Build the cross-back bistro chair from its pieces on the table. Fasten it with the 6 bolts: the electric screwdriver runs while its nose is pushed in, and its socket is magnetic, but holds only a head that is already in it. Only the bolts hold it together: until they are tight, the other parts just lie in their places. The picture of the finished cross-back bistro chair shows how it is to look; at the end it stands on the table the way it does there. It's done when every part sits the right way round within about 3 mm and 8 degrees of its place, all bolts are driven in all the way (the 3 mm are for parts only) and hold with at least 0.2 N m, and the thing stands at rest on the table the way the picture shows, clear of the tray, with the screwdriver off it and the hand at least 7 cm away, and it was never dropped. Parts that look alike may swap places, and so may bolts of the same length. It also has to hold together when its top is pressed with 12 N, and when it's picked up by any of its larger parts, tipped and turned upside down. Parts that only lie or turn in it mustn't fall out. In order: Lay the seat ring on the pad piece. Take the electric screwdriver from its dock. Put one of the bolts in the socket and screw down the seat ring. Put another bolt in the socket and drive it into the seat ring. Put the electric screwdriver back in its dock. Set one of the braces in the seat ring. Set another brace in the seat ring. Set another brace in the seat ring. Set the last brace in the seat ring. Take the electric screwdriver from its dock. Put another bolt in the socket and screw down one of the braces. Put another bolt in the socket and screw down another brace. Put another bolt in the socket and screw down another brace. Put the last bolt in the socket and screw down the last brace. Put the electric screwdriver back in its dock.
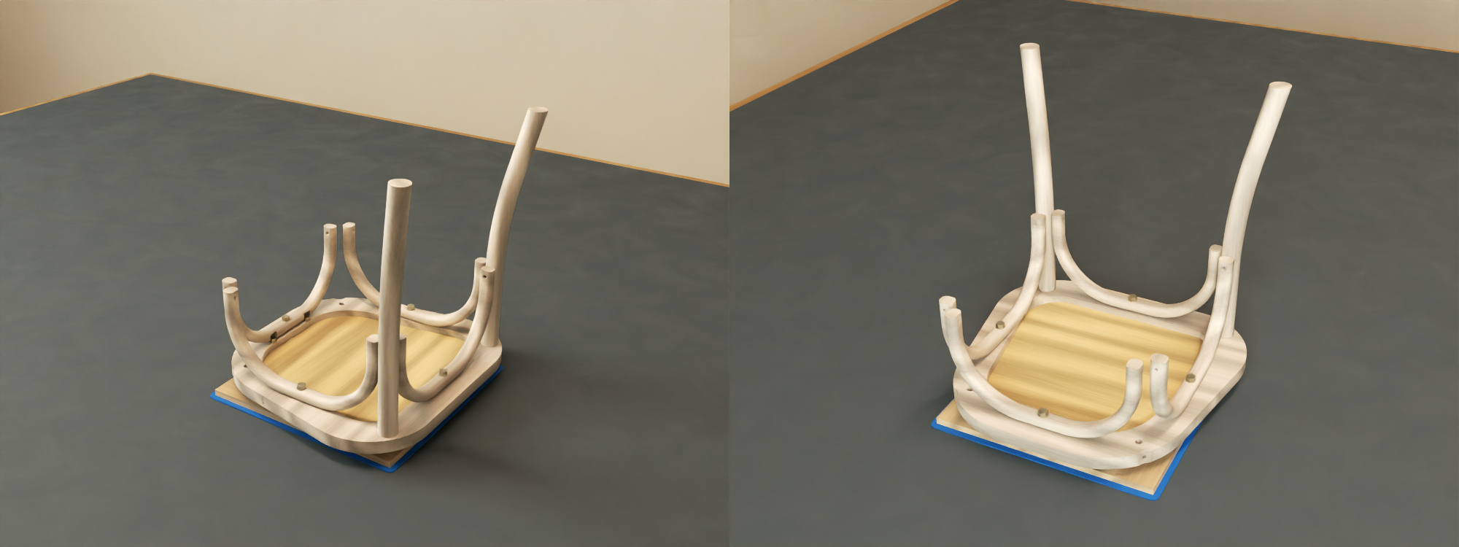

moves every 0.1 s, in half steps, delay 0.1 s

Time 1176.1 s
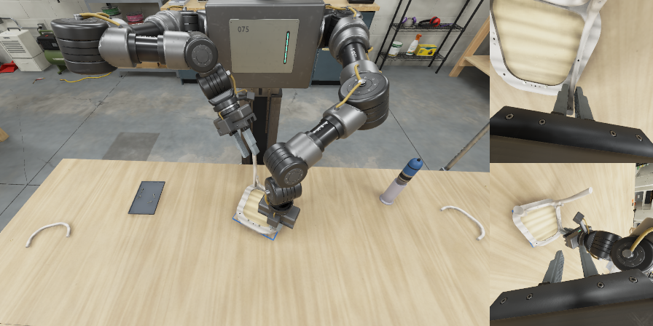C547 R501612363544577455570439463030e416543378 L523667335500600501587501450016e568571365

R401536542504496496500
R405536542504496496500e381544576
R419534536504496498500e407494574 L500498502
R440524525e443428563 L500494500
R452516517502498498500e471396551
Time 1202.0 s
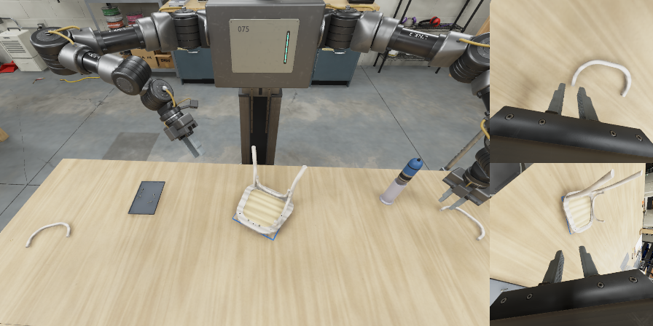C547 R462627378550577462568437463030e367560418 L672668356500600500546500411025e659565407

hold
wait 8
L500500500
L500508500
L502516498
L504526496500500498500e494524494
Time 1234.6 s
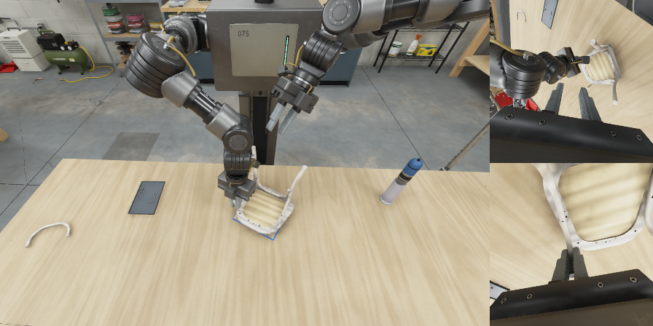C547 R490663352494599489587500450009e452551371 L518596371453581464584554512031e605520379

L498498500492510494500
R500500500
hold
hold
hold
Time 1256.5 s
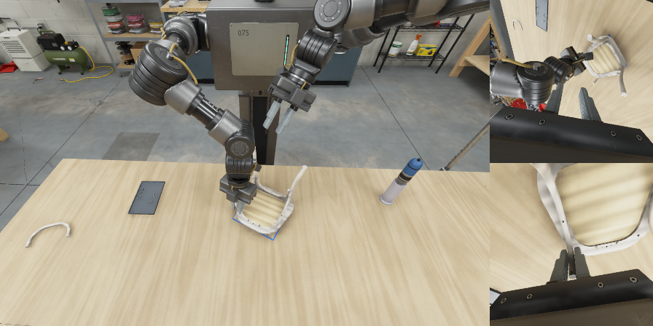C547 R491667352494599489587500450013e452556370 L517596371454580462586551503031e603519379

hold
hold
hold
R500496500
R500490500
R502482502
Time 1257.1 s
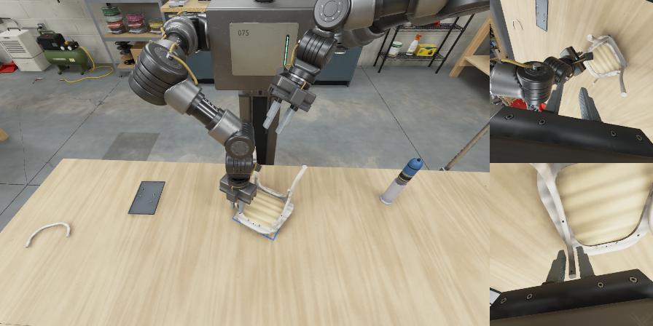C547 R491666352494599489587500450022e452555370 L517596371454580462586551503031e603519379

R502472502
R502464502
R502458504
R504456506
R506456506
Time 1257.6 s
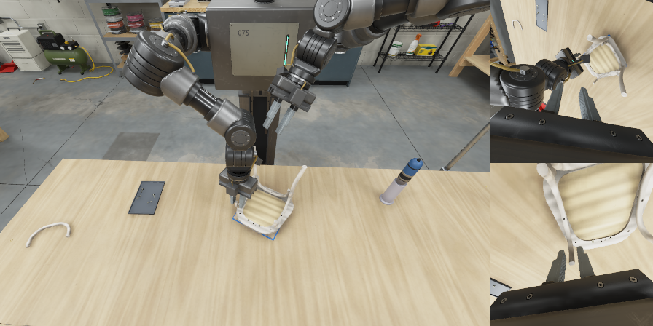C547 R492659353494599489587500450022e451550371 L517596371454580462586551503031e603519379

R502460504500502500500
R494464504500504500500
R474472499498514498500
R450484495496524496505
R422498490494536492500
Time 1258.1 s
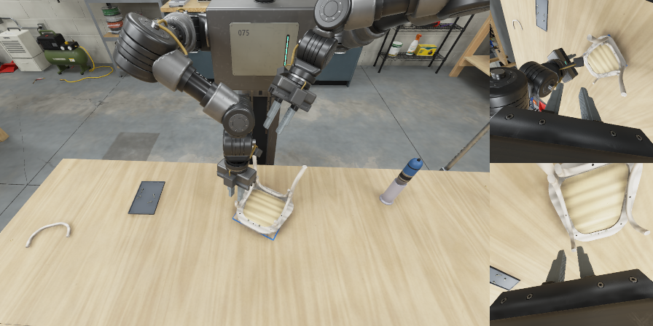C547 R488650353494599488582498443022e446542372 L518596371454580462586551503031e603519379

R400510488494546490500e392520510
R388518486492552488500e372540518
R382520486492552490497
R380516486492552490500
R382512484494552488500
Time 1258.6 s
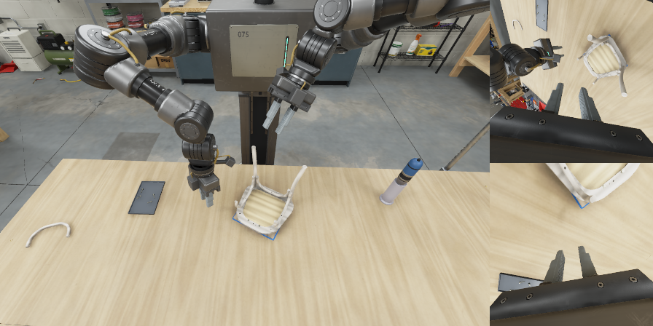C547 R462653350497599484552488415024e417549377 L517596371454580462586551503031e603519379

R382512486494554486500e379536552
R380514486494554486500
R384512488494552488500
R392512488494548488500
R390512488494548488500
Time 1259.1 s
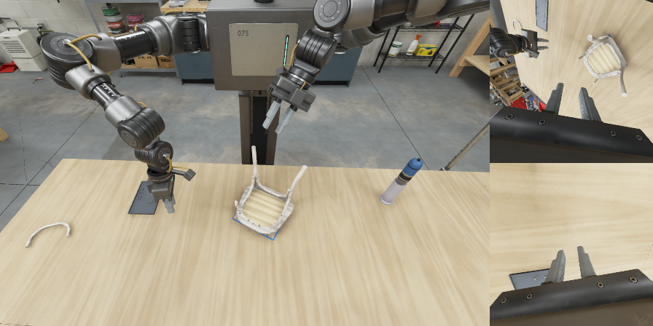C547 R434656346500598480509480402024e391556390 L517596371454581462586551503031e603519379

R384518488496550486500
R380520486496552484500
R380518484496552484500
R384514484496552484500
R386512482496552484500
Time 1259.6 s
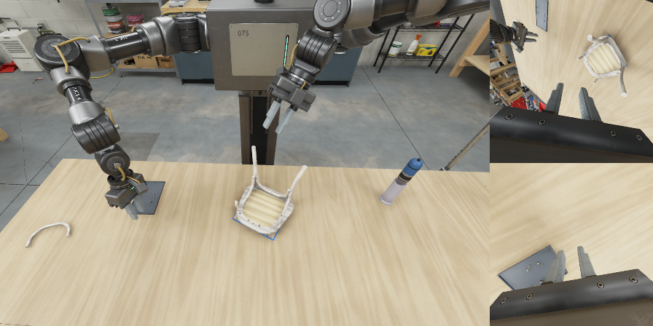C547 R405661342504597477464480409024e376562405 L517596371454580462586551503031e603519379

R386514482496550484500
R384516484496550484500
R386518484496550484500
R392516482496548484500
R392514484498548482500
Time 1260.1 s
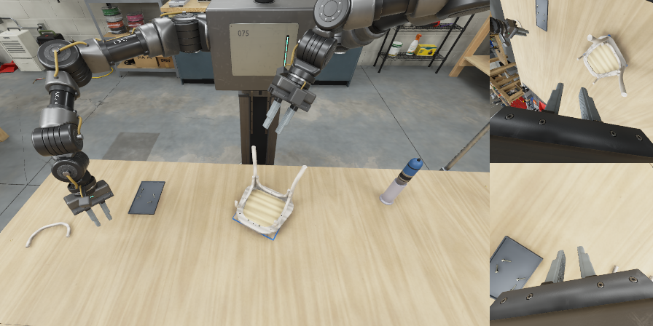C547 R377665338507596472427486433024e371568412 L517596371454580462586551503031e603519379

R386510488498548482500
R386512488498548482500
R396514484498546484500
R418512484498538486500
R446506489498526492500
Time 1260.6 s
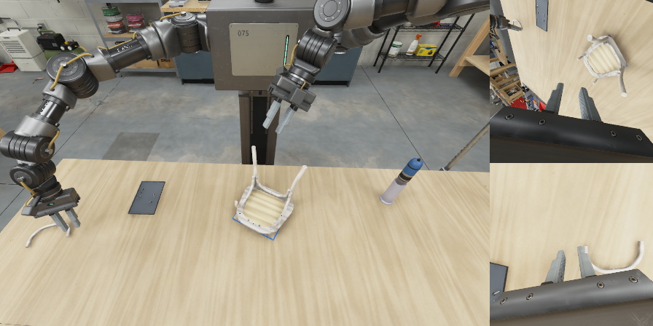C547 R352668335510594468406498466024e375576407 L517596371454580462586551503031e603519379

R472500495500514496500
R488500500
hold
R500500500
hold
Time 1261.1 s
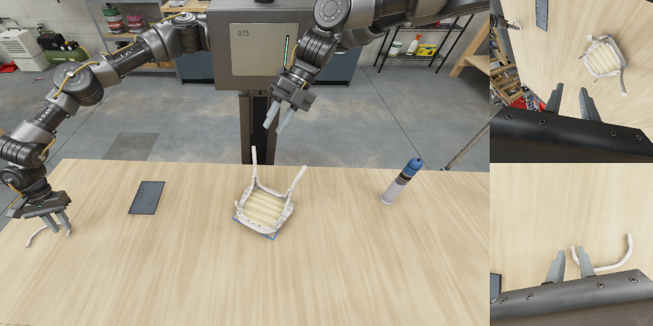C547 R348668334510594468404500471024e378578405 L517596371454580462586551503031e603519379

hold
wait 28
R500502498
R500508496
R502518492498500500500
R502528488
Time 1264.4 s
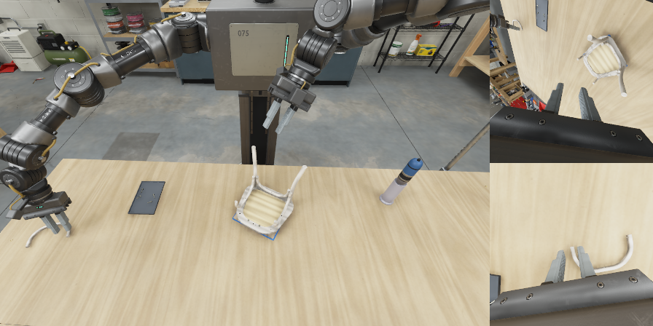C547 R348669333510594467404500471024e379580404 L517596371454580462586551503031e603519379

R504532486
R502526488498498502500
R502520492
R500512496
R502506498500500500500
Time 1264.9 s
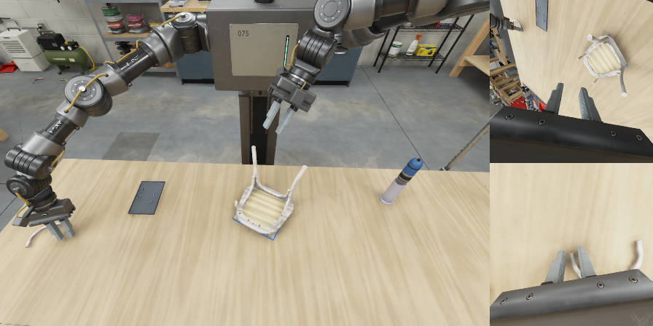C547 R349676331509594466404499470024e384586400 L517596371454580462586551503031e603519379

R500502500
hold
hold
R500500500500500500476
hold
hold
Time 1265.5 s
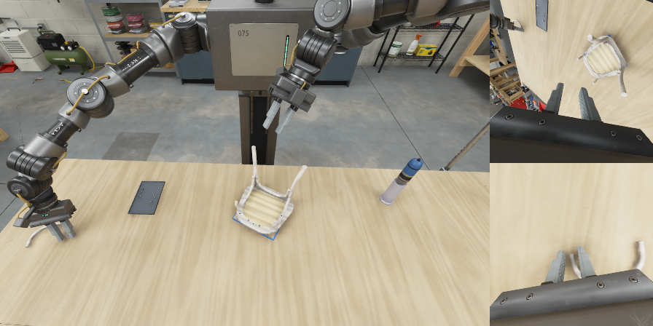C547 R349676331510594466404499471020e385587400 L517596371454580462586551503031e603519379

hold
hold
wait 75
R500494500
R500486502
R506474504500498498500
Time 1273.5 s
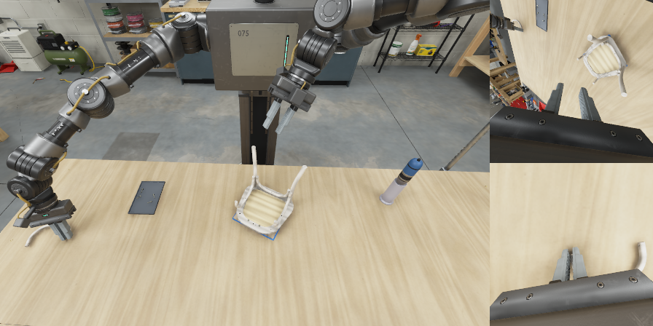C547 R349675331509594466404499471007e384586400 L517596371454580462586551503031e603519379

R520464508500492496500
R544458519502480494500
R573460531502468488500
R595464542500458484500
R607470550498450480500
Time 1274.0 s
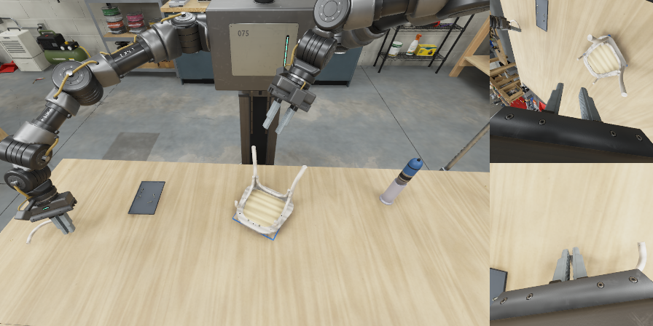C547 R359667335519593469410504457007e374575409 L517596371454580462586551503031e603519379

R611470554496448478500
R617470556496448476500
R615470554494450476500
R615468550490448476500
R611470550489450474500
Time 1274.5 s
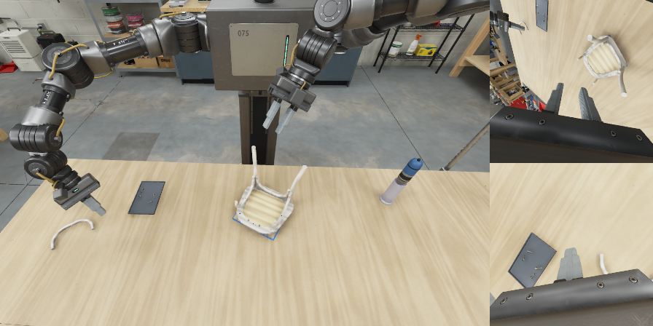C547 R386660348545587479437515423000e367569419 L517596371454580462586551503031e603519379

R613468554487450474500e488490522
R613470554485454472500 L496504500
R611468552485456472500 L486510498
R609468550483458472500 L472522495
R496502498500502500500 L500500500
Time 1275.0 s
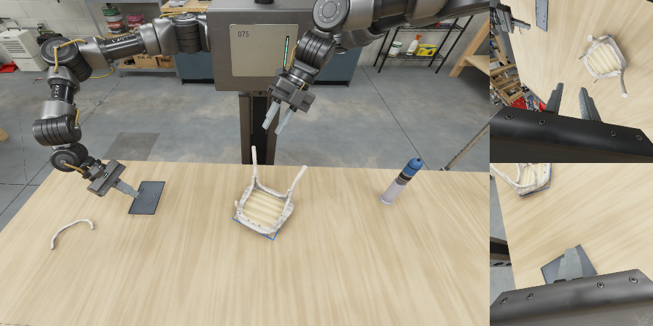C547 R413652360568573492475513404000e364569424 L516597371454580462586551503031e600520377

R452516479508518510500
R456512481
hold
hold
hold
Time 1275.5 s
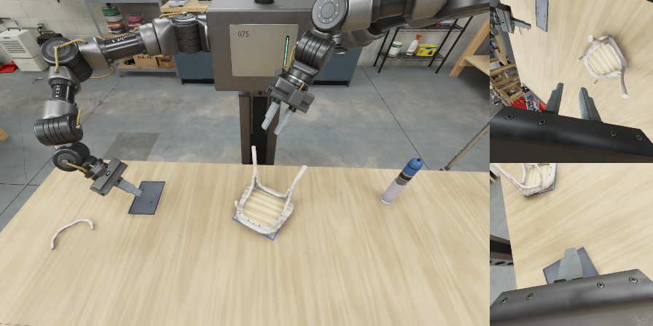C547 R410653359566574490470514406000e364569424 L516597371454580462586551503031e602520378

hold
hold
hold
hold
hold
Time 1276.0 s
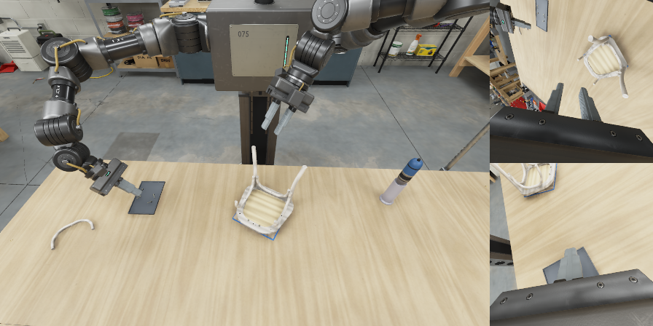C547 R410653359566574490470514406000e364569424 L516597371454580462586551503031e602520378

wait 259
R494502498502502504500
R484504492506504508500
R462512481512512516524
R439522471519522528500
R415530462523530538500
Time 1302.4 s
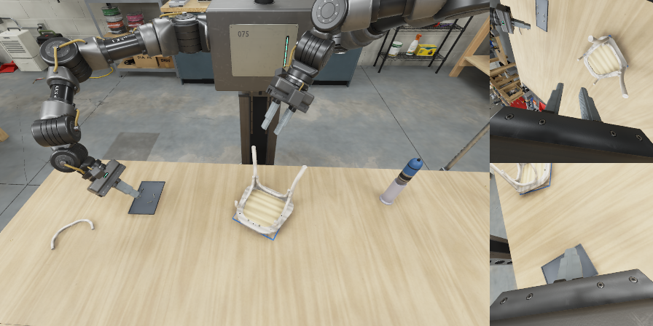C547 R405655357560579491464516408000e367568419 L516597371454580462586551503031e602520378

R403534460525534544500
R399536458525538548500
R403534456521538548500
R403534454517540548500
R403532456515540548500
